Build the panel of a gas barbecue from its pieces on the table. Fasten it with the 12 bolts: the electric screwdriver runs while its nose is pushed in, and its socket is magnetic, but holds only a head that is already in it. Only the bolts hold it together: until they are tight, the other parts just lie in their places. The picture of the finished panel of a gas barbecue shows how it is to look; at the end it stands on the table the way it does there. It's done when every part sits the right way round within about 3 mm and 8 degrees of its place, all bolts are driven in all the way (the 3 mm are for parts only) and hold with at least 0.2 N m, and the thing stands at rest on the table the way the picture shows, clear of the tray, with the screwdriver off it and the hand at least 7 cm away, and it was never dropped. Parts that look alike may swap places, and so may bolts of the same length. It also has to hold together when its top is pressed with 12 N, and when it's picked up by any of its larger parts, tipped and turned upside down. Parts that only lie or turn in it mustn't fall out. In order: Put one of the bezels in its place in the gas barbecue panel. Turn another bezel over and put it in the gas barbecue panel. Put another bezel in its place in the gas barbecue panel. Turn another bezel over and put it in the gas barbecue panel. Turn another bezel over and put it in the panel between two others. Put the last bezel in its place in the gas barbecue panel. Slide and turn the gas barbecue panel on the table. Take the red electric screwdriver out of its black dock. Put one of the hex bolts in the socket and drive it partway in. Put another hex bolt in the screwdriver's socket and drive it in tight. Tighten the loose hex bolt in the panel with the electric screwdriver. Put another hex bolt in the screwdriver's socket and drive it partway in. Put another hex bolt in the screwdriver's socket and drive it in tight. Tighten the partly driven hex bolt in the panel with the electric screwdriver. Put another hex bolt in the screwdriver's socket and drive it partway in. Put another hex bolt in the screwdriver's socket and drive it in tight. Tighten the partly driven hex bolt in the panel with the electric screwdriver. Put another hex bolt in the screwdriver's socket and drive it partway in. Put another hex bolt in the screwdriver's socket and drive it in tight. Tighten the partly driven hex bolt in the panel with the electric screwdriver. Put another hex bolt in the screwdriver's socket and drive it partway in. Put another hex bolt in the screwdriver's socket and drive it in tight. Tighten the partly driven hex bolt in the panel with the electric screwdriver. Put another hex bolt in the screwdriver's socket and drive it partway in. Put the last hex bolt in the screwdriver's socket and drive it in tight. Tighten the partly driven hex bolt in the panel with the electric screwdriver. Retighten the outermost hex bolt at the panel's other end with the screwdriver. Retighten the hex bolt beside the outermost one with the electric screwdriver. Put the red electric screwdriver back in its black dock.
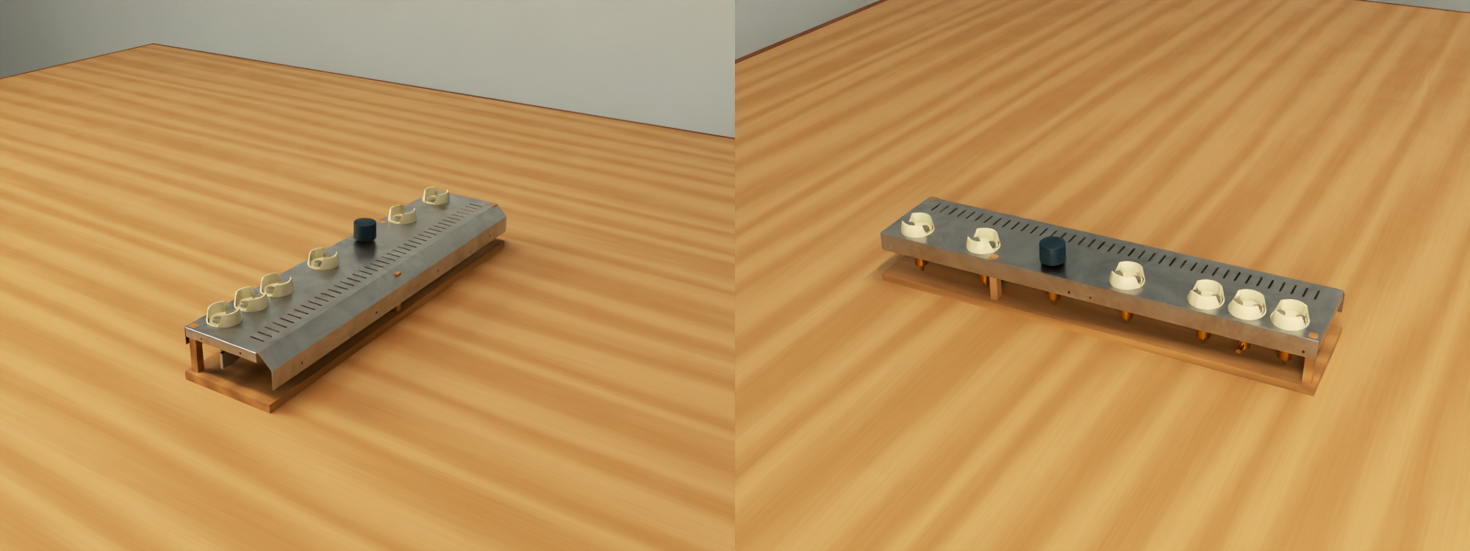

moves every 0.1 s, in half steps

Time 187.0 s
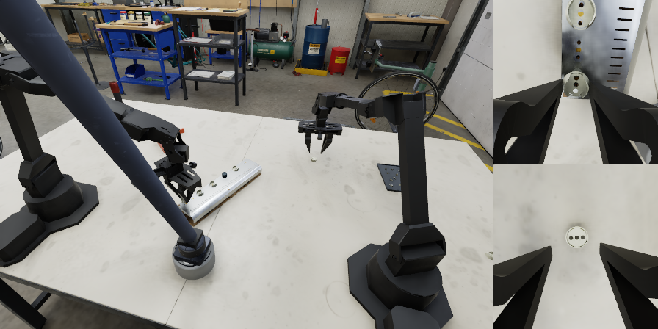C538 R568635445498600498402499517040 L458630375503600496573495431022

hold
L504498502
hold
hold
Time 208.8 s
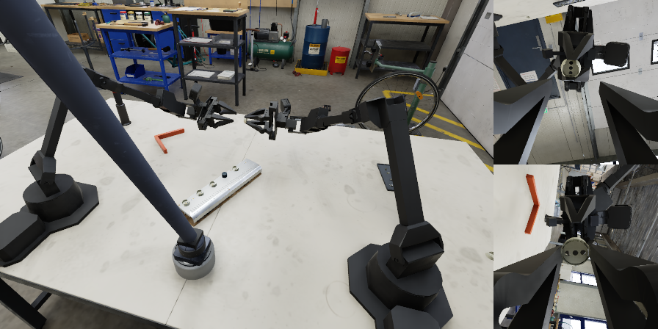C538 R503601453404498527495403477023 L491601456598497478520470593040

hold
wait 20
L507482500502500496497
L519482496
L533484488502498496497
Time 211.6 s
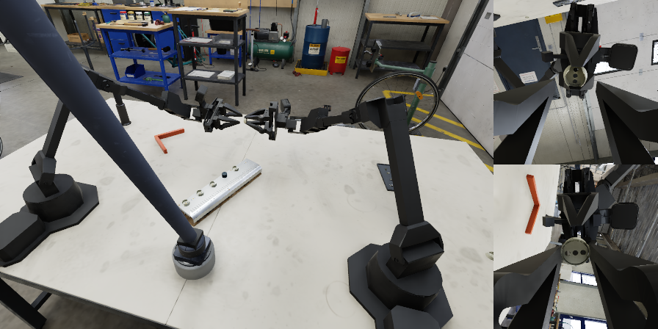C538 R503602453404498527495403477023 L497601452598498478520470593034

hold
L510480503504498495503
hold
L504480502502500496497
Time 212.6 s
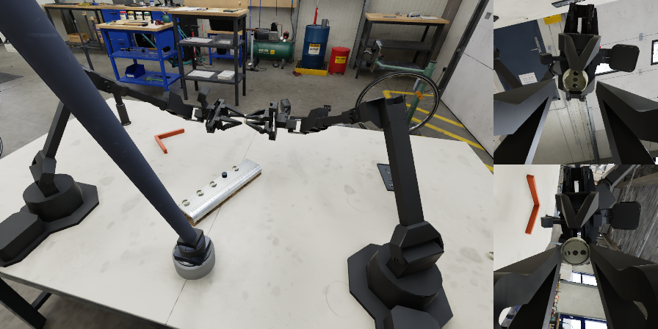C538 R503602453404498527495403477023 L499602452598498479519470593034

hold
hold
L504480502502500496497
hold
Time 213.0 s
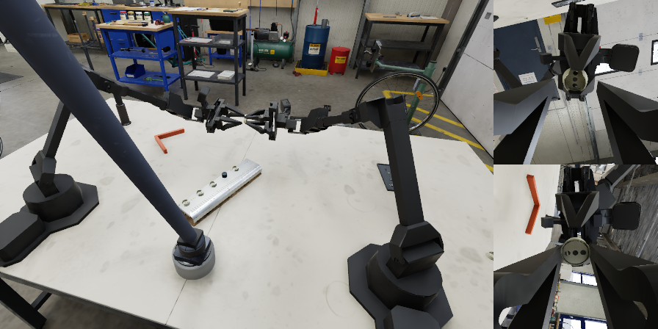C538 R503602453404498527495403477023 L499601452598498479519470593034

L504480502502500496497
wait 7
L507480500
L513480498
L518480497499500496500
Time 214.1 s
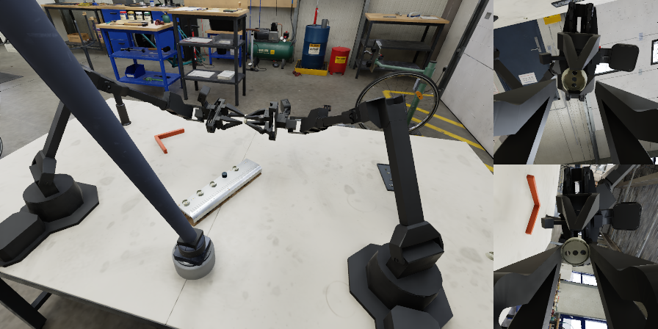C538 R503602453404498527495403477023 L499601452598498479519470593033

L519480496
L516480496
hold
hold
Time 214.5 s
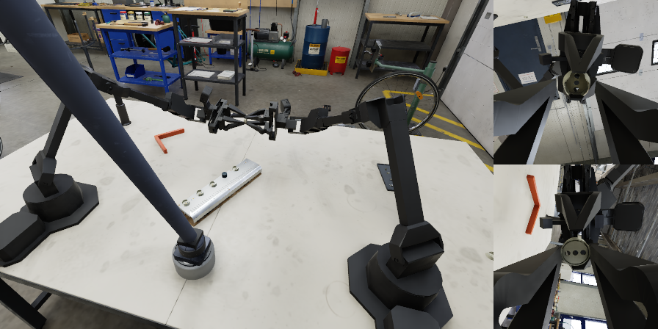C538 R503602453404498527495403477023 L501601451598497479520471594033

hold
hold
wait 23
L504480502502500496497
hold
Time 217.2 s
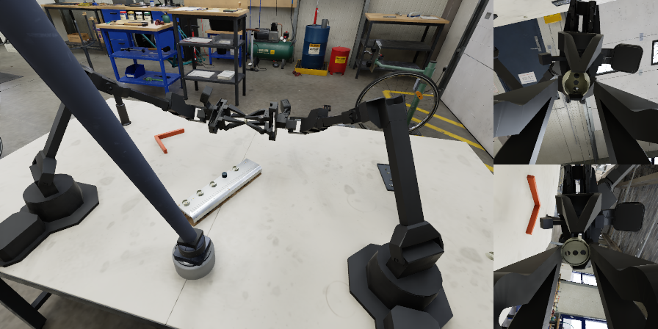C538 R503602453404499527495403477023 L501601451598497479519471594030

L504480502502500496497
hold
L504480502502500496497
hold
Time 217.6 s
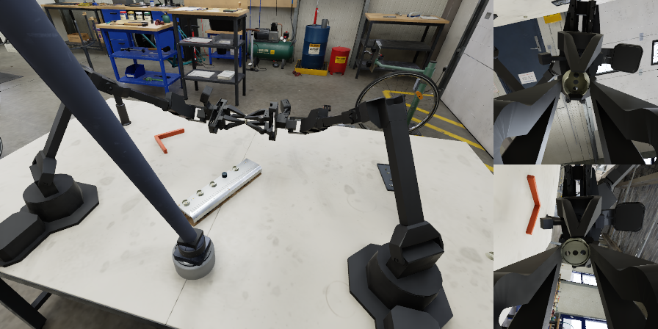C538 R503602453404499527495403477023 L501601451598497479519471594024

L504482502502500496497
hold
L504482502502500496497
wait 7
R498482501504500502514
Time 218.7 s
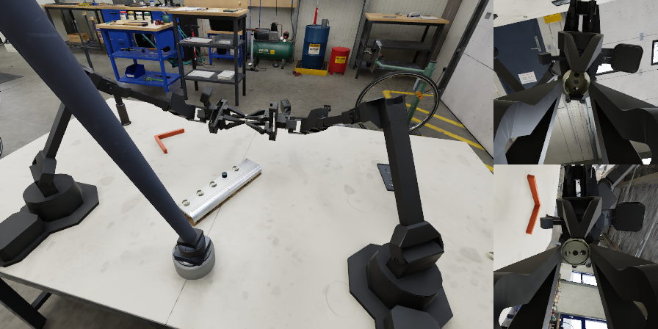C538 R503602453404499527495403477022 L501601451598497479519471594022

hold
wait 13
R502474499 L498474501504500495500
R506462498508500504500 L494462502505500494500
R514456495510500503500 L485456503
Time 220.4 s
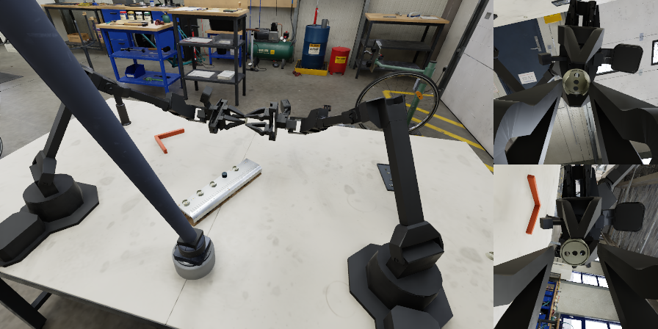C538 R503602453404499527495403477036 L501601451598497479519471594022

R523456494 L475456503
R535456490510502500500 L467456502508502494500
R548458481513502498500 L459454495510508497500
R562462470514504492504 L457460482516516501500
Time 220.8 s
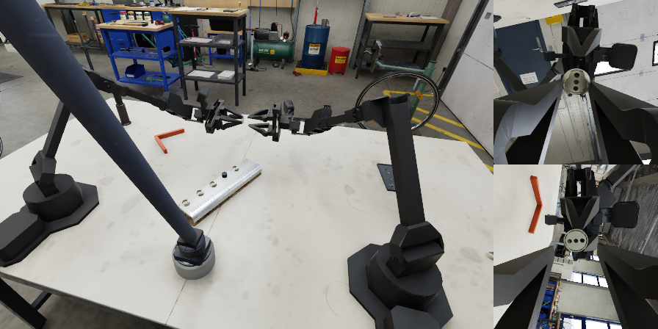C538 R506602452404499527494403477036 L498602452598498478520470593022

R574468459516506488500 L456466463522528506500
R587476450519508482500 L459470443530540511500
R597484440521508475500 L462474424539550516500
R604490432519510469500 L463474408547560521500
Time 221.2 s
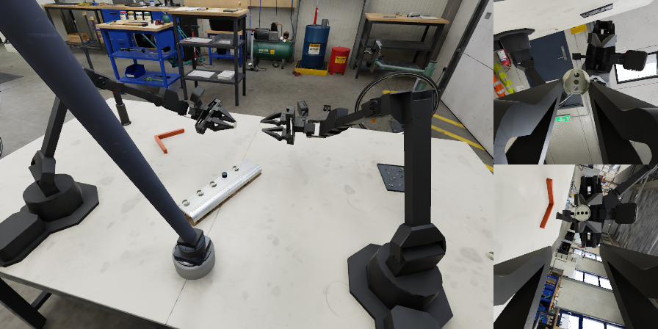C538 R519604444405507531483406471040 L491604444591510460540463584022

R608494427519512464500 L465474397552566521500
R608496425518512463500 L465480387555568525500
R607498423519510462500 L464488385558568525500
R607500423516510461500 L461492388561568523500
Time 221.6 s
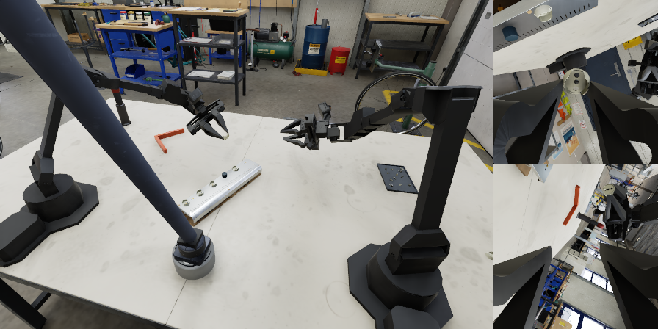C538 R536607432410524537463413466040 L485607428569536437572455553022

R610502423514510461500 L457494393562566522500
R612504422511510460500 L455496397566564519500
R613508421511508460500 L452500396567562518500
R615508420510506459500 L452504396569560514500
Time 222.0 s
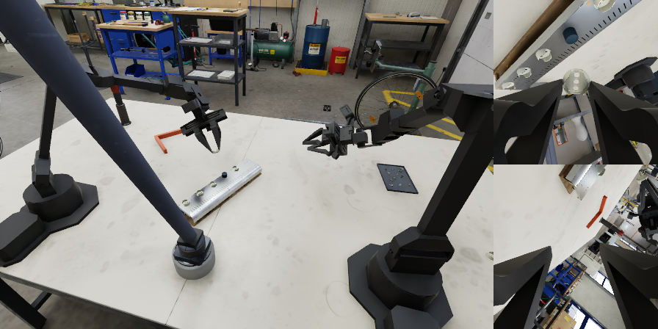C538 R553610420419541543444425466040 L478611412538566435590457509022

R611510418507506458500 L451510397569558514500
R611510418505506459500 L452512402573556509500
R608512417502506459500 L454510405573554506500
R609514419499506461500 L457508410573552502500
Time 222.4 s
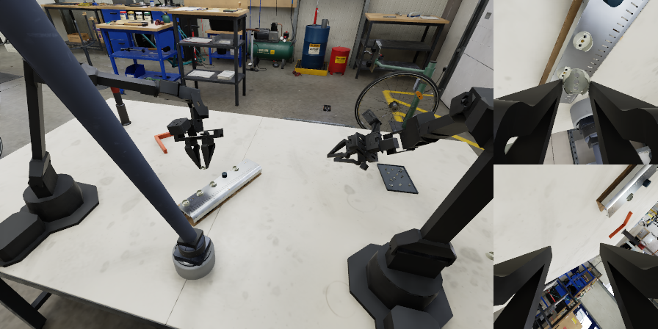C538 R570613407431557546428439467040 L469617395513589456589470466022

R609512419496504461500 L464510415568546498500
R611512418495504462500 L470514428558540495500
R611512418495504462500 L476514443549532492500
R611512418493502463500 L483512463537524493500
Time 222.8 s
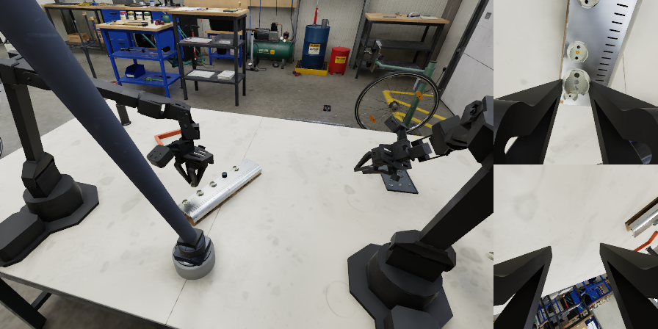C538 R588616394446571545416454471040 L463623382504599485578488438022

R611514418490502463500 L491506477524516492500
R613514421489502464500 L496500488
R617512423486502463500 L501490494507504493500
R621508425486502463500 L504484499
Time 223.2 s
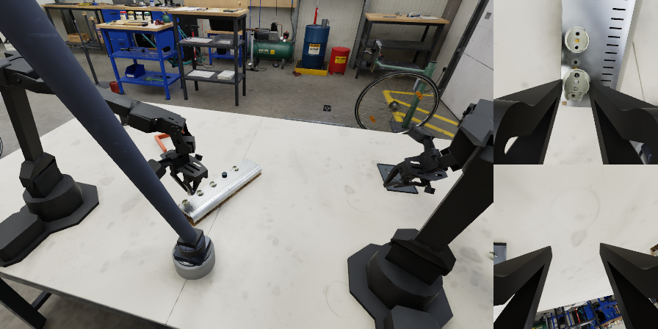C538 R603619383459581541409467474040 L462626379503600494573494432022

R621506425484502464500
R621508425483500466500 L504480499
R619514422481500470500
R618518420477500472500
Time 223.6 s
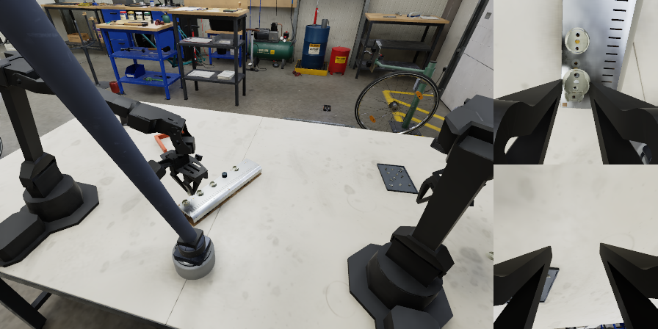C538 R623622368476592531404483478040 L462626379503600496573494432022

R621518418476502473500
R624514418476502473500
R622512420474500474500
R617514423475500476500
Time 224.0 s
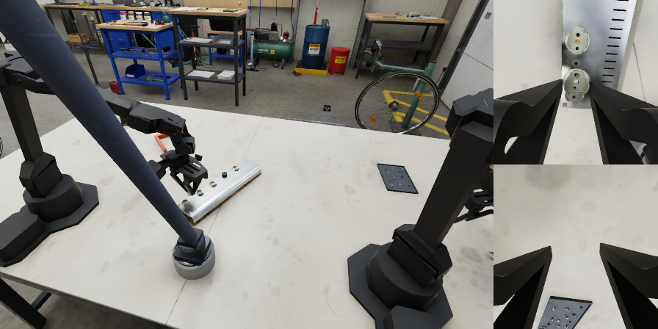C538 R641626355488598518402492480040 L462626379503600496573494432022

R607520430476500480500
R596526441480500482500
R579528453482500486500
R560526467487498489500
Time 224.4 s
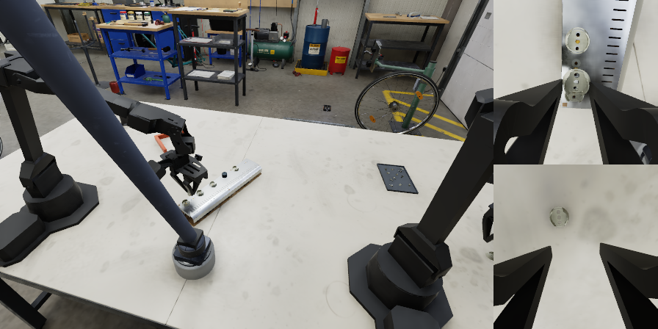C538 R654631344496600505402497481040 L461626379503600496573494432022

R542524480491498491500
R527516490
hold
hold
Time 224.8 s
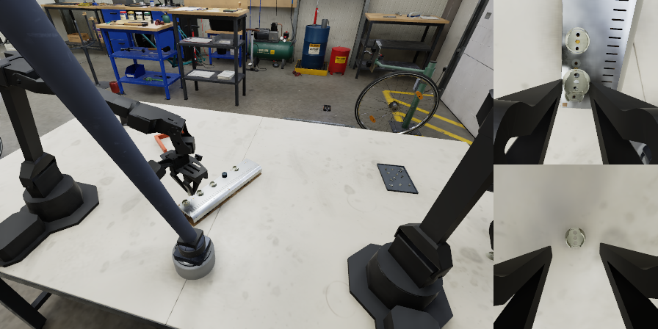C538 R658635342498600501402498480040 L461626379503600496573494432022

hold
R509496499
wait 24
L506494501499500496500
L502508503500500497500
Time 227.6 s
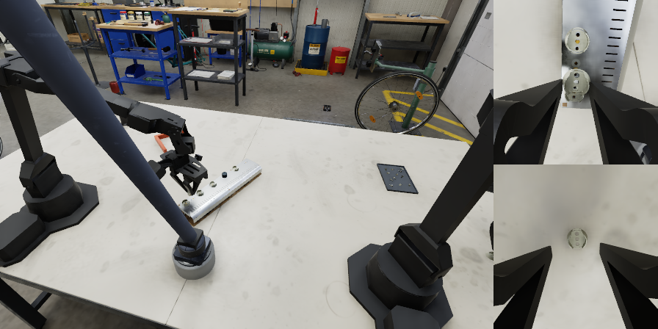C538 R659635342498600501402499480040 L462627379504600496573494432022

L504518505500500500500
L504524505
L505520506
L506512505
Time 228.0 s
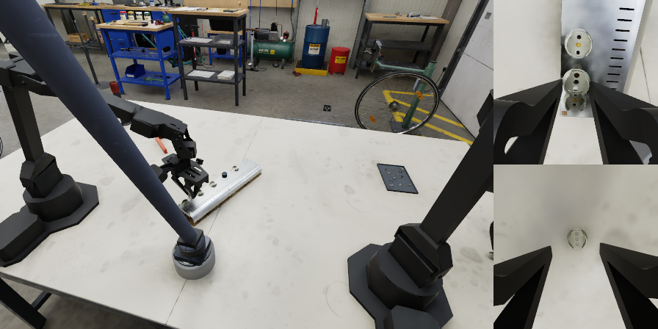C538 R659635342498600501402499480040 L462630380503600496573495432022

L505504504
hold
hold
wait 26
L503498500
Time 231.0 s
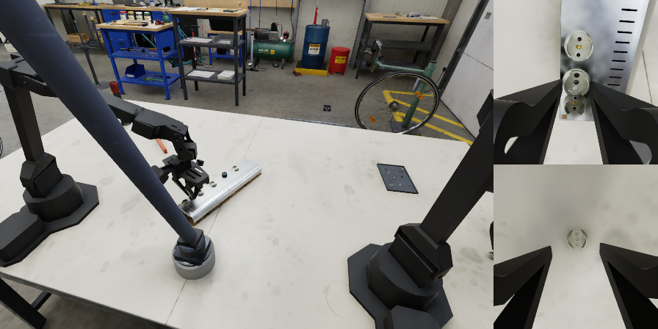C538 R659635342498600501402499480040 L462631380503600496573495432022

L503502500499498498500
L503504500
L504506499
L503504500499496496500
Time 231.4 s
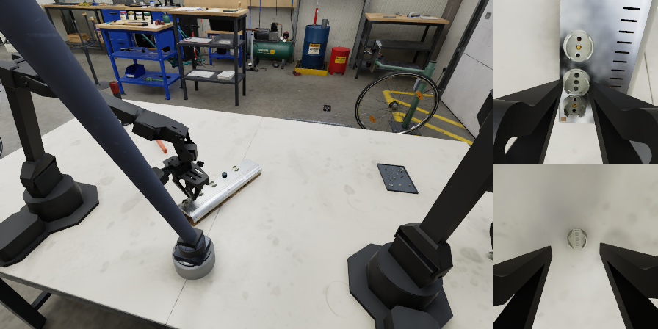C538 R659635342498600501402499480040 L462632380503600495573495432022

hold
hold
L503496500
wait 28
L503494500
L504488499499500496500
L506484501499500496509
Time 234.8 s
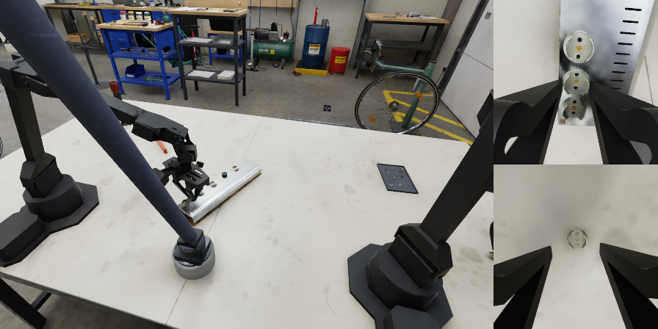C538 R659635342498600501402499480040 L462633380503600495574494433022

L506482501
hold
hold
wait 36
R506496501500500497497
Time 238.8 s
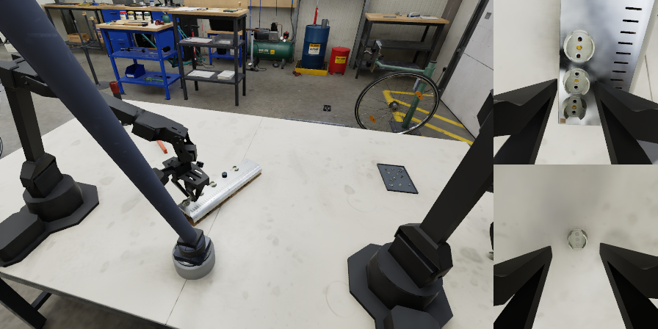C538 R659635342498600501402499480040 L462633380503600495574494433031

R504508502502502499500
R499526506
R496540505503504500497
R495542506
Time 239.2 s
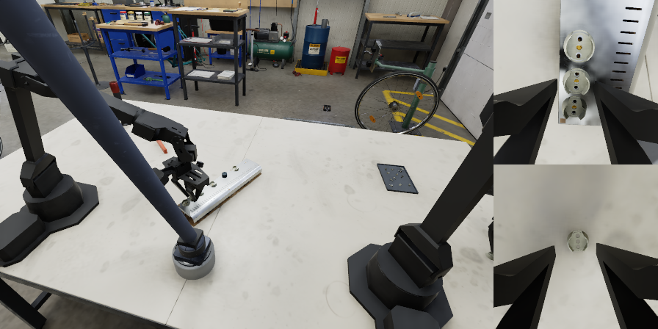C538 R659638342499600502402499481034 L462633380503600495574494433031

R495534506
R498524504
hold
R500506503
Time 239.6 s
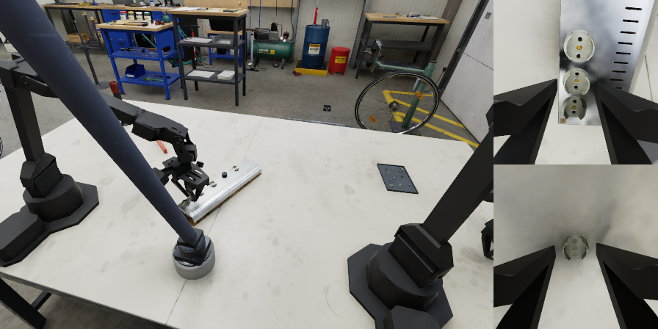C538 R658643342498600502402499482034 L462633380503600495574494433031

hold
hold
hold
R500500503502500499497
hold
